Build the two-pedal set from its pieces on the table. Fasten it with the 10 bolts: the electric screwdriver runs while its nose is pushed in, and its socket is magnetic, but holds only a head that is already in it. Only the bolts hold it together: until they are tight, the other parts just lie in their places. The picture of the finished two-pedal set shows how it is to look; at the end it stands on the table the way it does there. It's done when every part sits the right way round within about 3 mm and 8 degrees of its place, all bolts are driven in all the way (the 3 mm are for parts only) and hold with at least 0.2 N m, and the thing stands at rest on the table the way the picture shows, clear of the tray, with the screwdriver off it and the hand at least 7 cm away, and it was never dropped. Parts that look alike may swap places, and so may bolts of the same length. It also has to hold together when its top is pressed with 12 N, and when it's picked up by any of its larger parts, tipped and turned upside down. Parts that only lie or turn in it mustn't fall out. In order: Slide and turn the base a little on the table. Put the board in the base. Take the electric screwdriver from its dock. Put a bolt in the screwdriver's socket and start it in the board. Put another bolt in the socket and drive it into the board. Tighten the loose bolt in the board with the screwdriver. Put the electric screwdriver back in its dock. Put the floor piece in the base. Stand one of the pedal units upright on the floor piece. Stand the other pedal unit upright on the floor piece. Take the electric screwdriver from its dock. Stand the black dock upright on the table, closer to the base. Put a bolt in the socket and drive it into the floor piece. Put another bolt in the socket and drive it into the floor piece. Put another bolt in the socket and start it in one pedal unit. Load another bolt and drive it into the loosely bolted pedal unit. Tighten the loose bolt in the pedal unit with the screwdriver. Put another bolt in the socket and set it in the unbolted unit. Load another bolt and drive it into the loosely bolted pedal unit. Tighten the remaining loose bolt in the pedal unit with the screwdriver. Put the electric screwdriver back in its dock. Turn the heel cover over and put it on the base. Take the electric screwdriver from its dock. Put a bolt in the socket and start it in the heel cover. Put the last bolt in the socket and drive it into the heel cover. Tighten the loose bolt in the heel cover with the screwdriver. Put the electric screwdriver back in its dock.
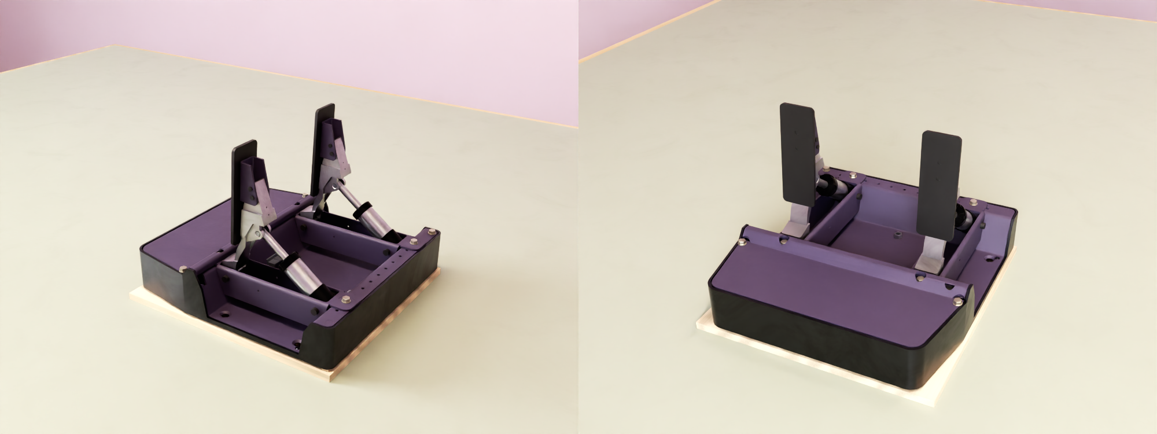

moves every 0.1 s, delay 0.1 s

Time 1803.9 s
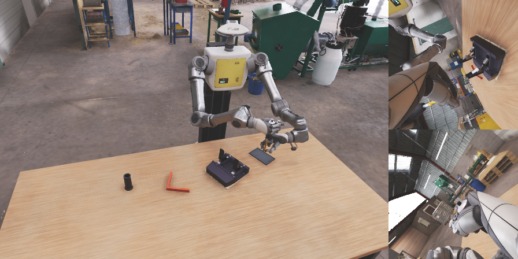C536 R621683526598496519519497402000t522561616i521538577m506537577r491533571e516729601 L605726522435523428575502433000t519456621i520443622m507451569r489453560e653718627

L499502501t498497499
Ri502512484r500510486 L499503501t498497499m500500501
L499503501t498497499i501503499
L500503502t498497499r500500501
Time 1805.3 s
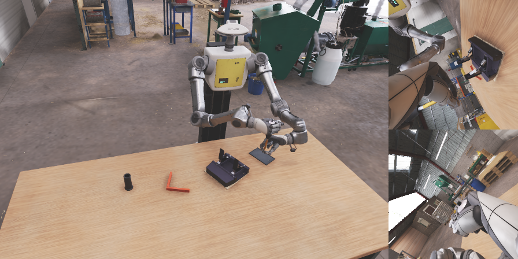C536 R621683526598496519519497402000t522561616i521537577m506537577r490533571e516729601 L605729522435523428575502433000t519455622i520444623m507453570r489454562e652718627

L499501501t498495498m500499499r500500499
Ri500512484 Lt498495498
Lt498495498
L500499502t498495498
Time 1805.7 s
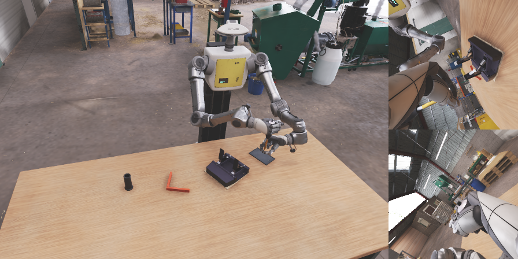C536 R621683526598496519519497402000t522561616i521538577m506537577r490533571e516729601 L605730522435523428575502433000t519455622i520444623m507452569r489454561e652718627

Lt498495498
Lt498495498
Lt498495498m500500499
Rr500510486 Lt498495497
Lt498495497
Ri501512485m501508483 Lt498495498
Lt498495498
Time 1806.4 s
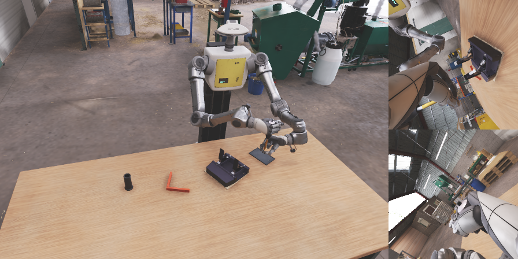C536 R621683526598496519519497402000t522561616i521538577m506537577r490533571e516729601 L605730522435523428575502433000t519455622i520444623m507452568r489454561e652718627

Lt498495498
Lt498495498
Lt498495498
Lt498495498
Lt498495498
Lt498495498
Lt498495498
Rm500508483 Lt498495498
Lt498495498
Rr501511486 Lt498495498
Lt498495498
Lt498495498
Lt498495498
Lt498495498
L500497502500501500500t498495498
Ri502512484r500510486 L500495502500502500500t498495498
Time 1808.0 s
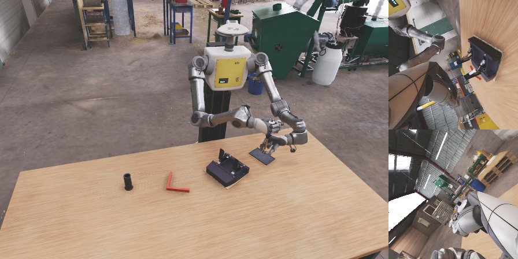C536 R621683526598496519519497402000t522561616i521538577m506537577r491533571e516729601 L605730522435523428575502433000t519455622i520444623m507452568r489454561e652718627

L501493501500503500500t498495498
L501492501500504500500t498495498
L500492502500504500500t498495497i501505497
Rr499510486 L500494502500503500500t498495497
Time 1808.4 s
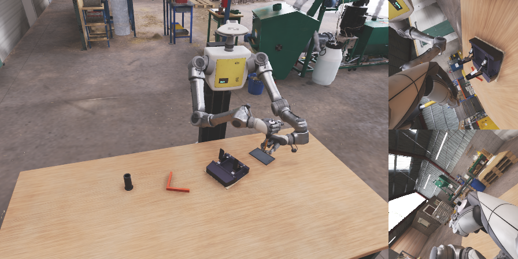C536 R621683526598496519518497402000t522561616i522537577m506537577r491533571e516729601 L606728522431523431571503430000t519455622i520444623m507452568r489454561e652714624

Lt498495498
Ri501512485 Lt498495498i500504498
Lt498495498
Lt498495498
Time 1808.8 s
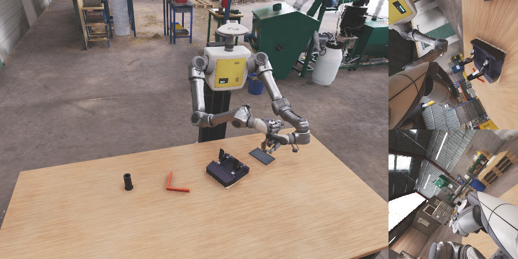C536 R621683526598496519519497402000t522561616i521537577m506537577r490533571e516729601 L606727522430523433570503429000t519456622i520444623m507452568r489454561e652713623

Lt498495498
Lt498495498
L499498502t498495498
Lt498495498
L499497502t498495498
L500497503t498495498
L500497503t498495498
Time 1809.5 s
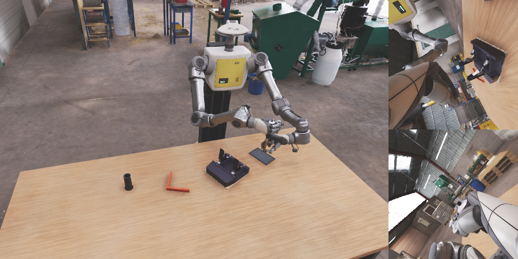C536 R621683526598496519519497402000t522561616i521537577m506537577r490533571e516729601 L605727522430523432570503429000t519456622i520444623m507452568r489454561e652713623

Ri500512484 L499497503500495500500t498495498
L498497503500489499500t498495498e505520517
L499498503500495500500t498495498
Rr500511487 L500498501499507500500t498495498
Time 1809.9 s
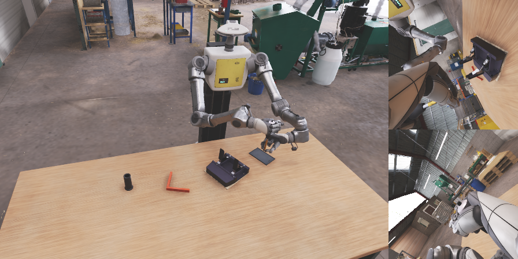C536 R621683526598496519519497402000t522561616i521538577m506537577r490533571e516729601 L606726522436524428575502434000t519456622i520444623m507452568r489454561e654718627

L501498499499515500500t498495498
L500499498500516500500t498495498
L499497501501506500500t498495498
R499497502499500500500 L497496504501493500500t498495498
